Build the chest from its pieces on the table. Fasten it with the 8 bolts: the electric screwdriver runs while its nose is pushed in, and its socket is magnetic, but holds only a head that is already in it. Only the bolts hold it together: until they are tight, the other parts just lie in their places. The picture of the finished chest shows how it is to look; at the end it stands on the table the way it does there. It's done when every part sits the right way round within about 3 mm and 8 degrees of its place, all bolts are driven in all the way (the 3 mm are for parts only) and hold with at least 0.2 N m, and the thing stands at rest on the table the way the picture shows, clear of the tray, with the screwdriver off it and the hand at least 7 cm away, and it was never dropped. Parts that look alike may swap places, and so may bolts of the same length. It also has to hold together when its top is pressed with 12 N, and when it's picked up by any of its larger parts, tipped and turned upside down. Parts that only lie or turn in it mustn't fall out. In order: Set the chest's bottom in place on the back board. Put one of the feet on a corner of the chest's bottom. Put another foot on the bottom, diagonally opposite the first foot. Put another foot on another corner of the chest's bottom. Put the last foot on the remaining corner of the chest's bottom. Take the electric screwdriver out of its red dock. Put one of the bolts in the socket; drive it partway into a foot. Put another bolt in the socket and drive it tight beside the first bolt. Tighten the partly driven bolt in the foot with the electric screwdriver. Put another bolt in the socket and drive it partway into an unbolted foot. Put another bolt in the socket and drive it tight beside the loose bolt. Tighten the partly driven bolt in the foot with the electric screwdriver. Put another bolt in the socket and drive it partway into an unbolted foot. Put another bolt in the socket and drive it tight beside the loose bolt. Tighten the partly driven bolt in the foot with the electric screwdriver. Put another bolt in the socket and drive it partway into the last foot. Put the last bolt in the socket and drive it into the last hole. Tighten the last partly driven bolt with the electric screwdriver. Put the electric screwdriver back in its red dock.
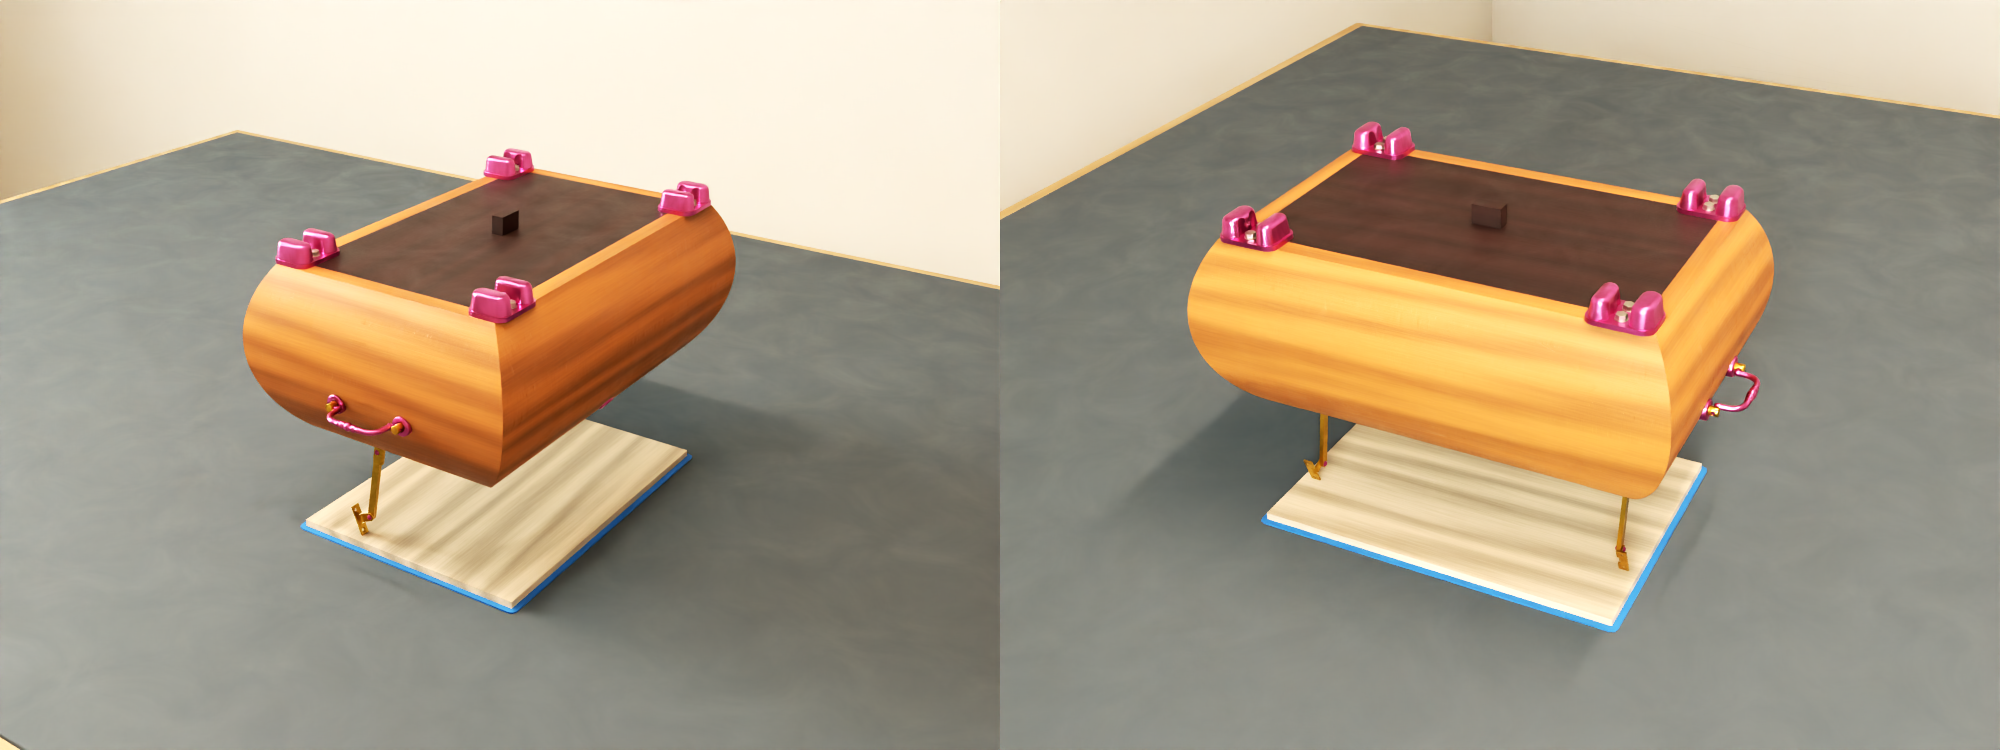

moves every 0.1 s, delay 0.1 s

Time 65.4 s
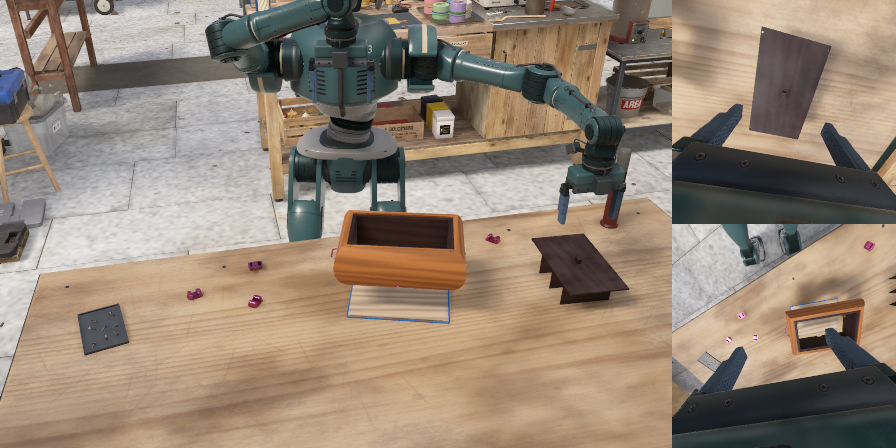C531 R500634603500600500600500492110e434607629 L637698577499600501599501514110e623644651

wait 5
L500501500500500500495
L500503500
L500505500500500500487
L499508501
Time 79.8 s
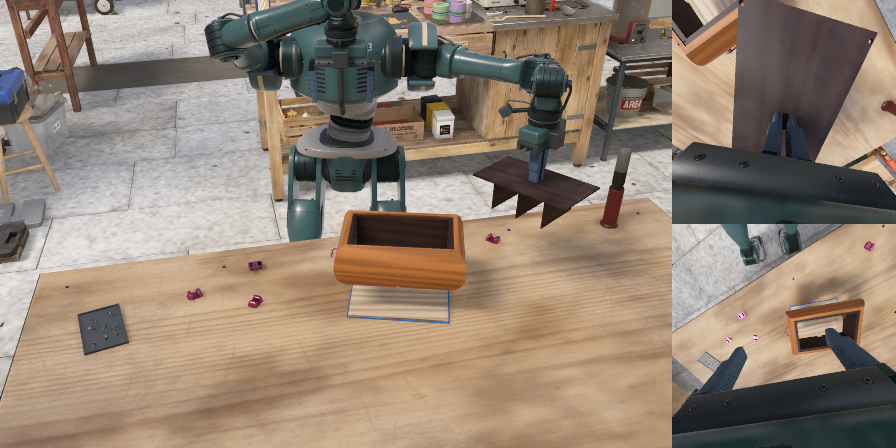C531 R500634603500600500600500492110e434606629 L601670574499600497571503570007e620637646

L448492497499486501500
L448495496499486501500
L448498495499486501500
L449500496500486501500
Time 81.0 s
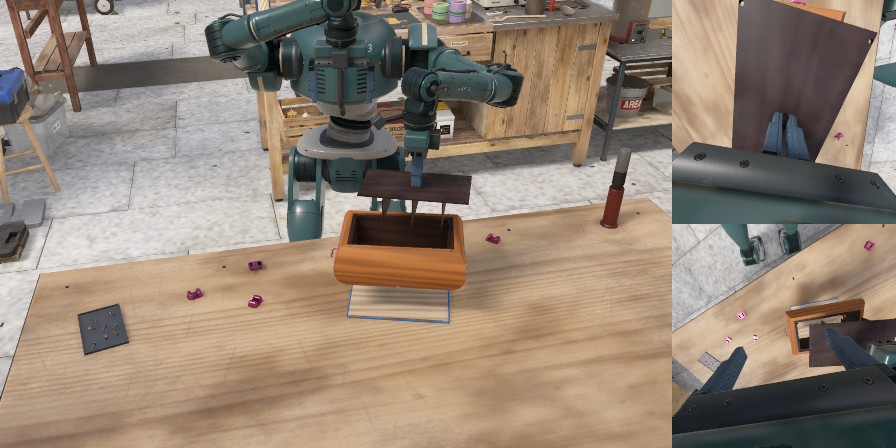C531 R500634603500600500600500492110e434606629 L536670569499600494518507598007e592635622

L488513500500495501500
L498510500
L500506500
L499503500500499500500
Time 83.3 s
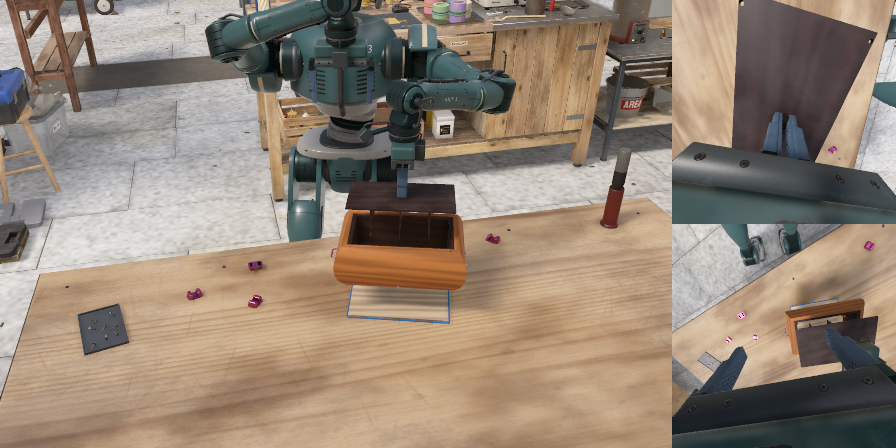C531 R500634603500600499600500492110e434607629 L531675569498600493511507599007e587637620

L500510500
L501511500
L501509501
L500505502
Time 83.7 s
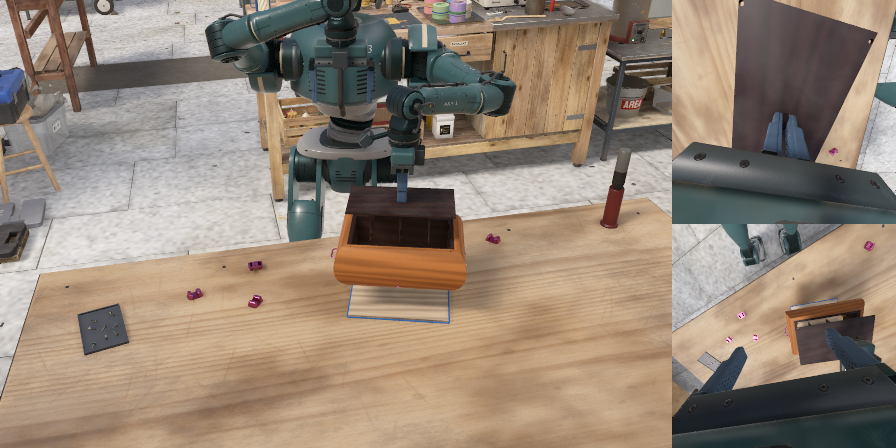C531 R500634603500600500600500492110e434607629 L531679569498600493511507599007e587639620

L500501502501501500500
L501500502
hold
L502500502
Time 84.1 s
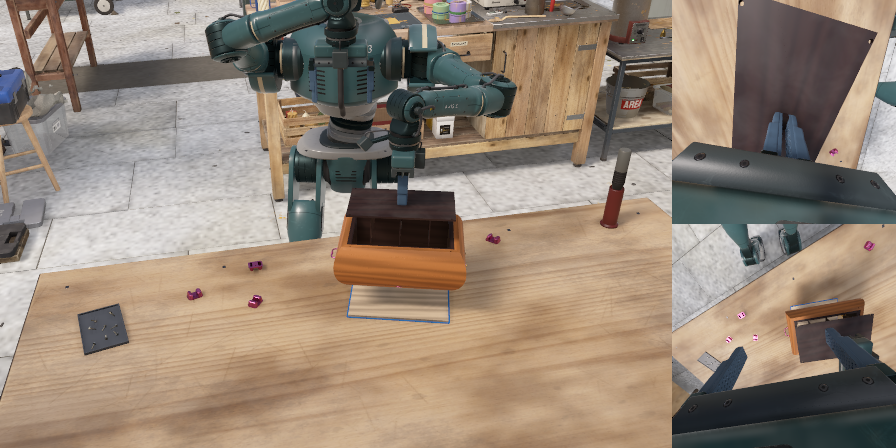C531 R500634603500600500600500492110e434607629 L531680569498600494511506599007e588640620

hold
L503500501501500500500
hold
L502500502
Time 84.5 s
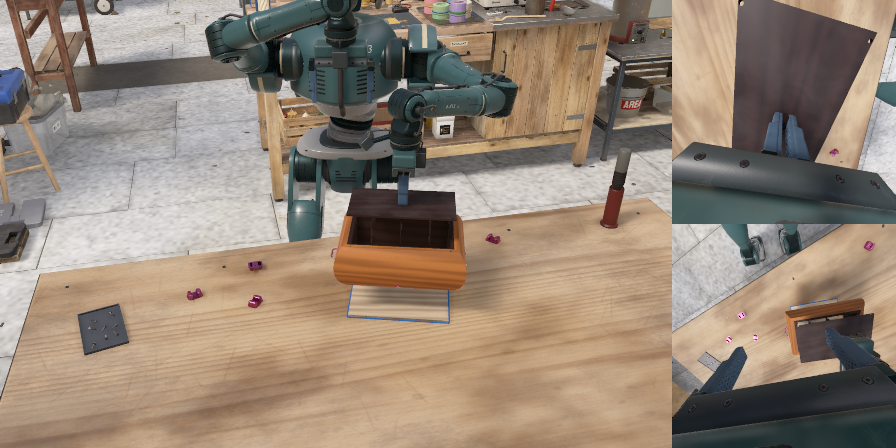C531 R500634603500600500600500492110e434607629 L532680570498600493511507599007e589640620

hold
L501501501502500499500
L500501501504500499500
L499502501504500498500
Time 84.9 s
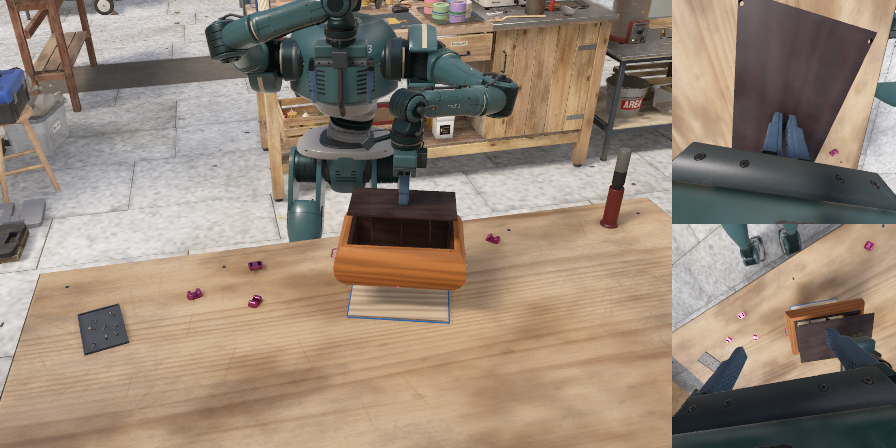C531 R500634603500600500600500492110e434607629 L532680570497600494511506599007e589640620

L499502500504500499500
L500502500504500499500
hold
L500502501502500499500
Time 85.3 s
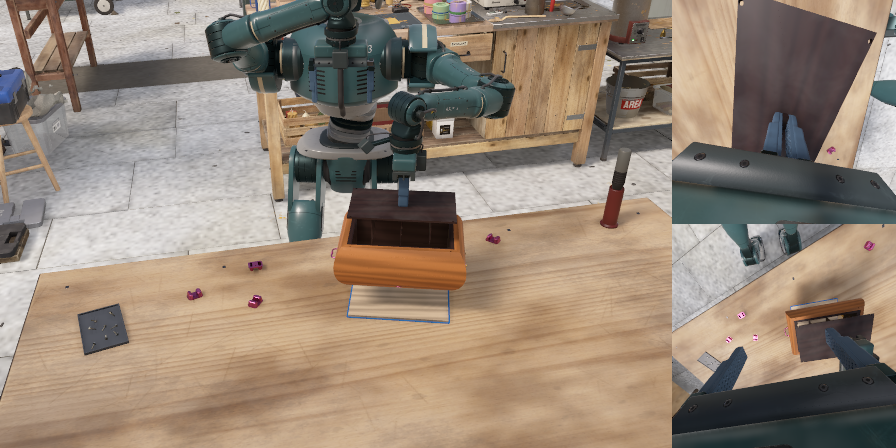C531 R500634603500600500600500492110e434607629 L532681569498600498511502599007e587640619

L500502501
L500503500
L500504500501500500500
L500503499500500500500
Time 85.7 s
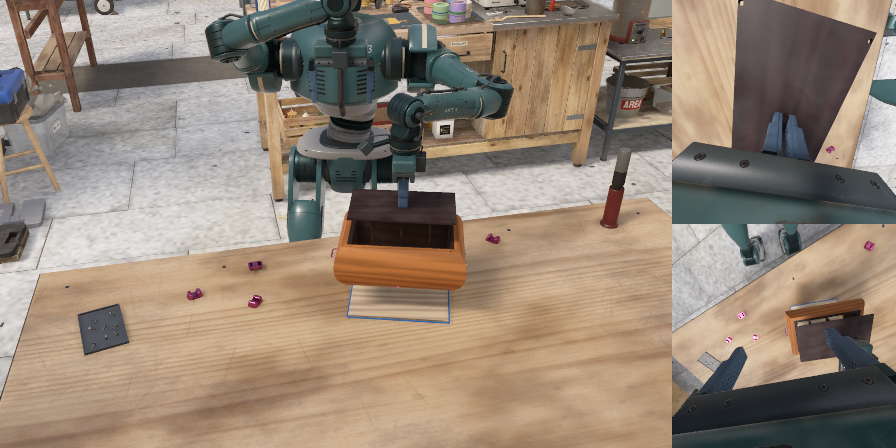C531 R500634603500600500600500492110e434607629 L532682569499600499511501599007e586640619

hold
L500500500
hold
L500500500
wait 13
L500501500
L500507500
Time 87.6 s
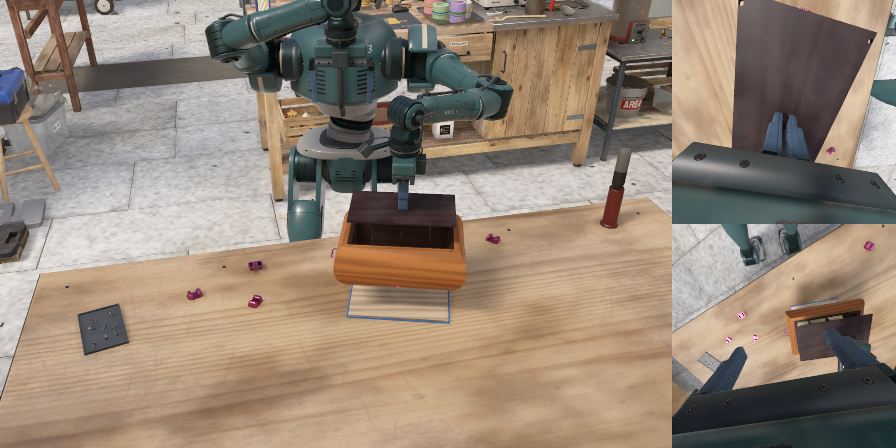C531 R500634603500600499600500492110e434607629 L532683569499600499511501599007e586641619

L500514500
L500519500e502506501
L500520499
L500520500501500500500
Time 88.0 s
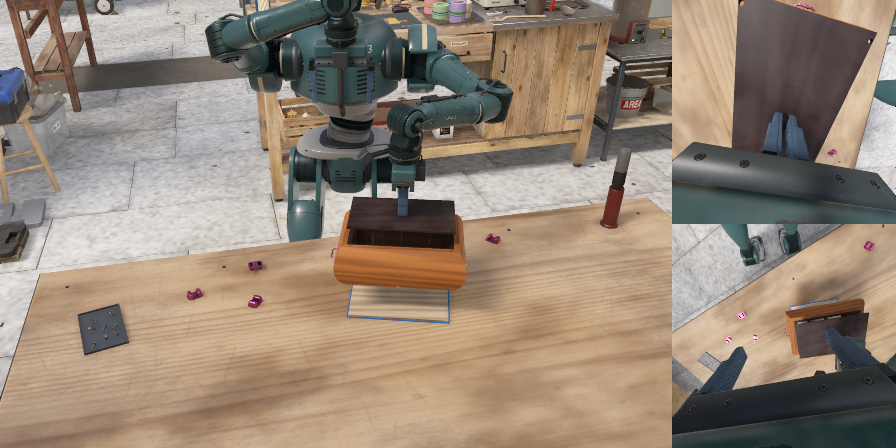C531 R500634603500600500600500492110e434607629 L532688569499600499511501599007e586643619

L500517500
L499512501
L499508501
L499505501
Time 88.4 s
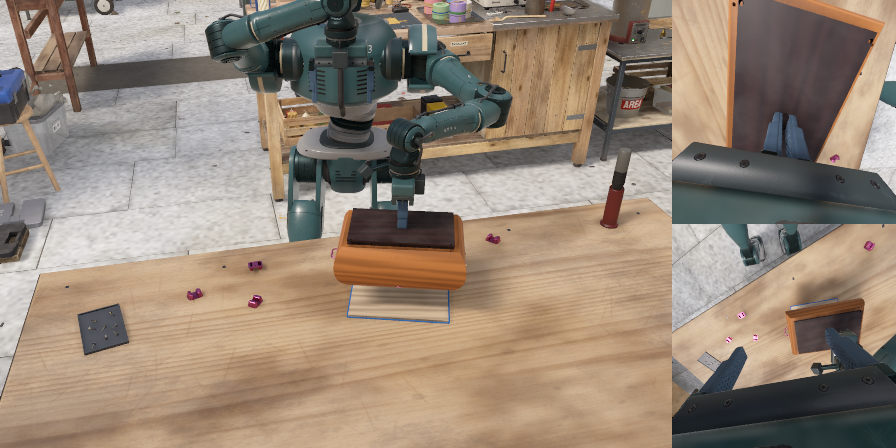C531 R500634603500600500600500492110e434607629 L531695569499600500511500599007e586646619

hold
L500501500
L500501499
L501500498
